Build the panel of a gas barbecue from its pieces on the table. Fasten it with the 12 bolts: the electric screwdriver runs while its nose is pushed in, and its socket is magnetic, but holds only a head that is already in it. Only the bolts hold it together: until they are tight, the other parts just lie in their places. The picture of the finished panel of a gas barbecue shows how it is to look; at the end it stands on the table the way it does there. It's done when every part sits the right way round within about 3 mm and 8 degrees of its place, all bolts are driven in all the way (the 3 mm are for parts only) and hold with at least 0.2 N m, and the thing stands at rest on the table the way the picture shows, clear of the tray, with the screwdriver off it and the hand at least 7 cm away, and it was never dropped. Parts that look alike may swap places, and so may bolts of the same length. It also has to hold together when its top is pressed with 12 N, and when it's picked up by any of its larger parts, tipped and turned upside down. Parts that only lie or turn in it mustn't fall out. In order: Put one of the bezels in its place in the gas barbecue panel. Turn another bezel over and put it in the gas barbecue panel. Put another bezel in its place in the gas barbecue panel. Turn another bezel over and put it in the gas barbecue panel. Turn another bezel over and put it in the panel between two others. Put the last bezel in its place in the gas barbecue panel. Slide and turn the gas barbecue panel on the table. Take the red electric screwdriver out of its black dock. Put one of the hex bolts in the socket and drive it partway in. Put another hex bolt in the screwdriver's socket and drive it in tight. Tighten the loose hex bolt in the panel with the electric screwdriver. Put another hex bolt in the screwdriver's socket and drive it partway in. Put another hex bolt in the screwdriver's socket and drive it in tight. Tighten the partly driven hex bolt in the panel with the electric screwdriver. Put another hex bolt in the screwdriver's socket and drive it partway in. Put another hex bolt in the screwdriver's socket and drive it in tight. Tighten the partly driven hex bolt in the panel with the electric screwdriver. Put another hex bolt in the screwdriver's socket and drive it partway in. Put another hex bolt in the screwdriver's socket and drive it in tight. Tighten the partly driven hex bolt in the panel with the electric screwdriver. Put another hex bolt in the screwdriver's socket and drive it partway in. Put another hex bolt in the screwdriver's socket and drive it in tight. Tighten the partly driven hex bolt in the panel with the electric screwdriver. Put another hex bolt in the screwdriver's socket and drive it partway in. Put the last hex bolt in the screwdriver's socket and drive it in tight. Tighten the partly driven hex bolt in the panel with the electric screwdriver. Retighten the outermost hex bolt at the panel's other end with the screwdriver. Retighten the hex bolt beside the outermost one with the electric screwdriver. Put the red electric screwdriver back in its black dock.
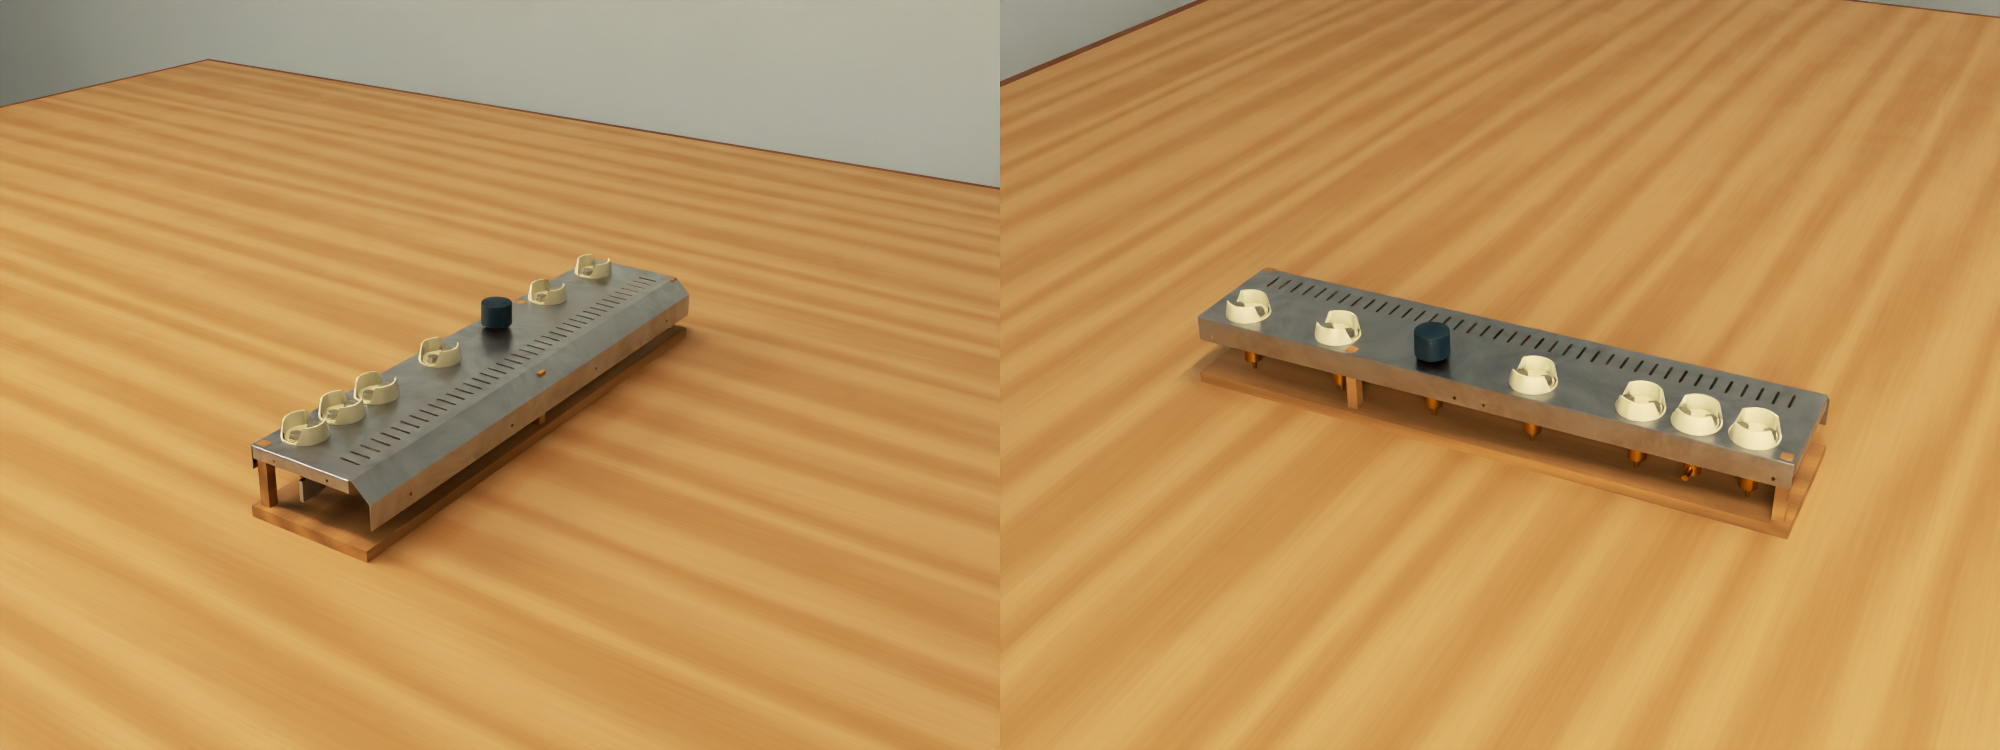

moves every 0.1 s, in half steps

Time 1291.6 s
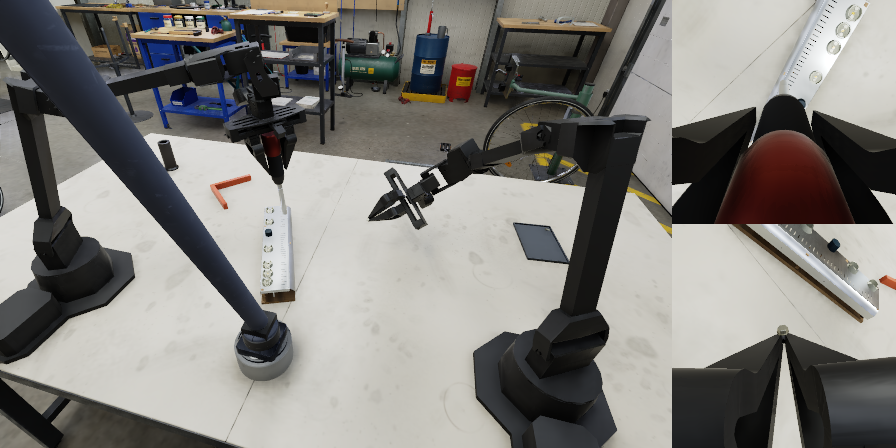C538 R519619412417556496463450578002 L472584404511599498412509453035

R355460491443528526500
R356462488439526524500
R362462486440524523500
R369466489444520521500
